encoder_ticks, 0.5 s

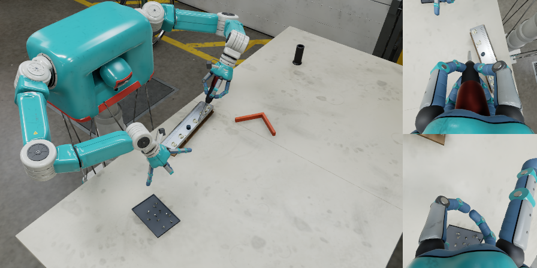R joints 66 49 -69 107 -109 61 -87, 474 -108 75, 21 37 -91, 93 -37 6, 3, tips 0 -8 109, 96 0 109, 0 8 109, -93 0 112. L joints 59 59 -39 106 -73 83 -92, 435 179 213, -10 -55 -83, -82 -43 38, 22, tips 0 18 120, 18 0 120, 0 -17 119, -18 0 120. Torso joints 396. Base. Camera 1098 -713 1091, -45 56 -70, 78 63 0
2797,2609,1265,3270,812,2745,1054,3,0,-8,109,96,0,109,0,8,109,-93,0,112,2719,2724,1602,3250,1219,2997,1002,22,0,18,120,18,0,120,0,-17,119,-18,0,120,396,0,0,2048

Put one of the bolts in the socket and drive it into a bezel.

2817,2668,1206,3197,840,2837,902,4,0,-9,111,96,0,108,0,9,111,-96,0,109,2743,2824,1579,3434,1150,3124,885,7,0,-1,108,-9,6,101,0,6,104,8,6,102,396,0,0,2048
